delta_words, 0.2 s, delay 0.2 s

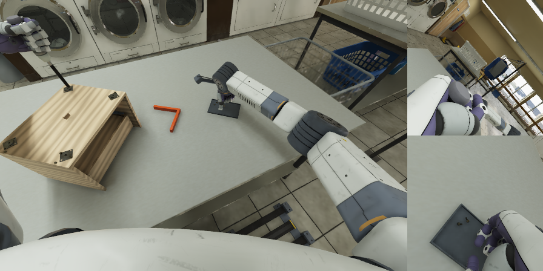R 83 548 557, 1 98 -18, 19 18 96, 5, tips 18 32 107, 18 62 108, 6 43 74, -10 40 66, -21 39 60. L -418 192 449, 89 0 -45, -45 6 -89, 0, tips 34 -65 101, 20 -40 66, 5 -39 66, -9 -34 62, -22 -32 59. Base. Camera 585, 0 81 58, 100 0 0

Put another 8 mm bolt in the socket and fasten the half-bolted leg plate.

R right 13 down 6 away 27 tipaway 10 cw 15 tipright 3 open 1t500500500i500500500m500500500r500500500l500500500 L up 1 tipaway 0t499499499i501493491m500494491r499490491l500490489 B500500500
